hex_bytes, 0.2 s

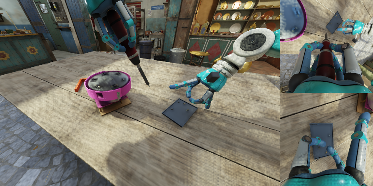R 188 235 275, -51 86 0, 4 3 100, 7, tips 0 -11 111, 91 0 113, 0 10 111, -95 0 110. L -33 43 273, 45 89 -2, 67 -32 67, 23, tips 0 18 122, 20 0 122, 0 -18 122, -16 0 122. Base. Head 7 37. Camera 321, 0 60 80, 100 0 0

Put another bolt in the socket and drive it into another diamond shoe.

6FE93A87280B52970BF0F8007FB80E80D8008018008008007F48007F39D58D876D9B59927F9F0480080080C800800800800800800800800800800800800800800
